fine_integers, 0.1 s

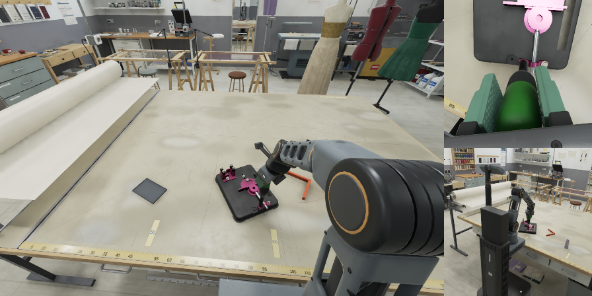R 480 55 971, 25 21 -95, 68 -73 1, 36. Base. Camera 24 174 1502, 76 7 -64, 9 -100 0
48040,5503,97094,-27828,-11030,-4729,3620,0,0,0

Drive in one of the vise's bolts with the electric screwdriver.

47931,5597,96994,-27813,-11022,-4646,2741,21,0,-1
